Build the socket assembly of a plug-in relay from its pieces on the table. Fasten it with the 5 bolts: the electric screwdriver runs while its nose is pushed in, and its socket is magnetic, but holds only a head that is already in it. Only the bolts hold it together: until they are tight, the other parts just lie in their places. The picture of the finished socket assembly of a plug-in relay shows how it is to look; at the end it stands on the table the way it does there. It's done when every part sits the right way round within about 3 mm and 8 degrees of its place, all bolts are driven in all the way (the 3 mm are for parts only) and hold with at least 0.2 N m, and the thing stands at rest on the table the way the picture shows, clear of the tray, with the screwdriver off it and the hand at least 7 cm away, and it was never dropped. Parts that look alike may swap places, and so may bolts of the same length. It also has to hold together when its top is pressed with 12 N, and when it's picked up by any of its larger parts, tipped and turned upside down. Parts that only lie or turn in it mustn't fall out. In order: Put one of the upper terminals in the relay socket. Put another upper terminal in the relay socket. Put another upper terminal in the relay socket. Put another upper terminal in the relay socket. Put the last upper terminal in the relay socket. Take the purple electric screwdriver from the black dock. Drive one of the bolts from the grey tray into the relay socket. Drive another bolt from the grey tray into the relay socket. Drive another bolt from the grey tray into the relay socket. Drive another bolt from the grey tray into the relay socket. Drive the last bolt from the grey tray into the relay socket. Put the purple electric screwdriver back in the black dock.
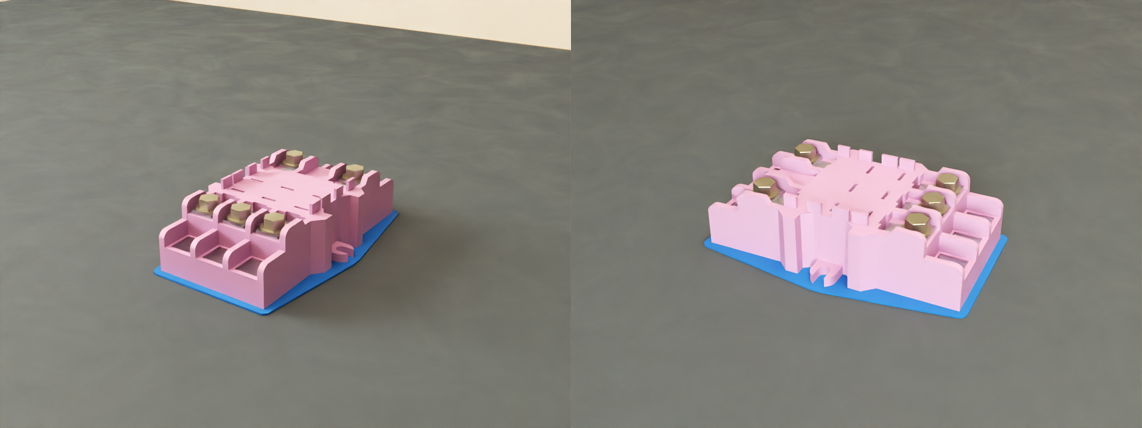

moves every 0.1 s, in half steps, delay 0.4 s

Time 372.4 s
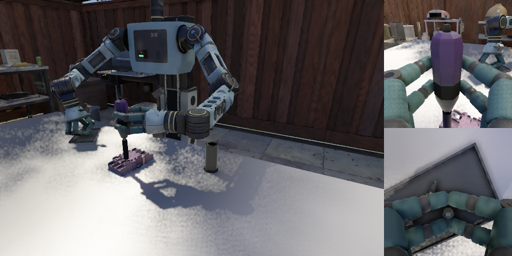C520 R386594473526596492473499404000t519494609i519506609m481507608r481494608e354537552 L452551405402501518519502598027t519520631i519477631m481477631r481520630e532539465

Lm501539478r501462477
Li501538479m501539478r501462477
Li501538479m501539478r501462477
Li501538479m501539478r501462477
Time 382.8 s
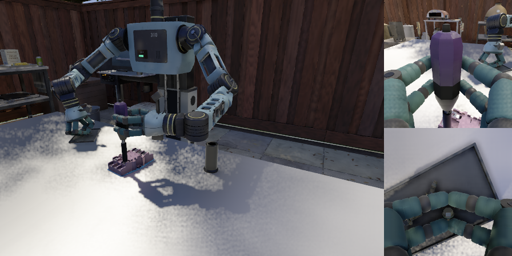C520 R386594473526596492473499404000t519494609i519506609m481507608r481494608e354537552 L451553405402501519519501598027t519520630i519477631m481477631r481520630e531540465

hold
hold
hold
hold
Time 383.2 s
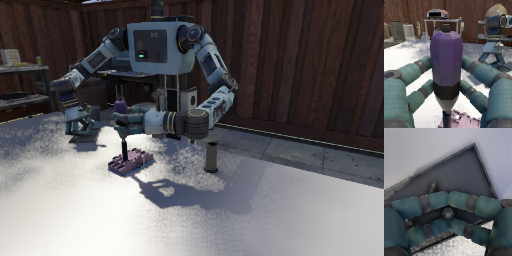C520 R386594473526596492473499404000t519494609i519506609m481507608r481494608e354537552 L452551405402501519519501598027t519520630i519477631m481477631r481520630e532540465

hold
hold
hold
hold
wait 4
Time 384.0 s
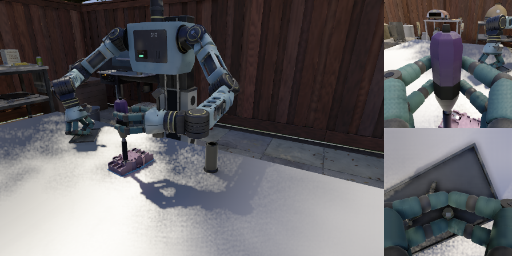C520 R386594473526596492473499404000t519494609i519506609m481507608r481494608e354537552 L452551405402501519519501598027t519520630i519477631m481477631r481520630e532539465

hold
hold
hold
hold
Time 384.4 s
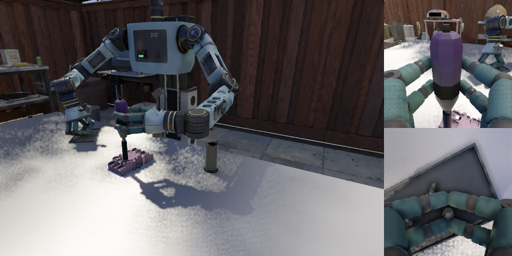C520 R386594473526596492473499404000t519494609i519506609m481507608r481494608e354537552 L452551405402501519519501598027t519520630i519477631m481477631r481520630e532539465

hold
Li499539479
Li499539479
Li499539479
Li499539479
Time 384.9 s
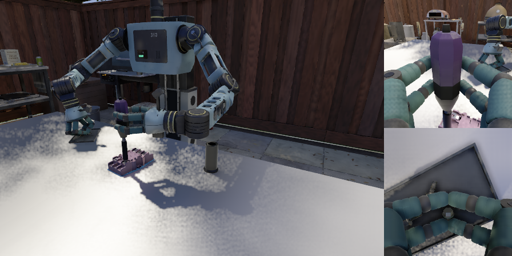C520 R386594473526596492473499404000t519494609i519506609m481507608r481494608e354537552 L452551405402501519519501598027t519520630i519477631m481477631r481520630e532539465

Li499539479
Li499539479
Li499539479
Li499539479
Li499539479
Li499539479
Li499539479r499462479
Li499539479r499462479
Li499539479
Li499539479
L502500501i499539479
L503500499i499539479
L503502499i499539479
Li499539479m499539479r499462478
L501502503i499539479m499539479r499462478
L501502503i499539479m499539479r499462478
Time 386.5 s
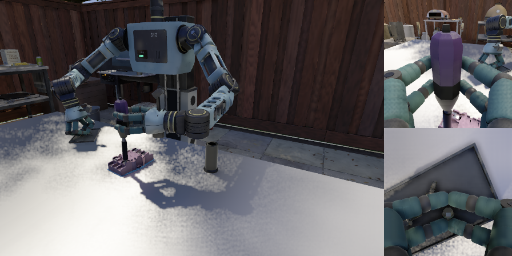C520 R386594473526596492473499404000t519494609i519506609m481507608r481494608e354537552 L452551405402501519519501598027t519520630i519477631m481477631r481520630e532539465

L501504503i499539479m499539479r499462478
L502502501i499539479m499539479r499462478
L502502501i499539479m499539479r499462478
Li499539479m499539479r499462478
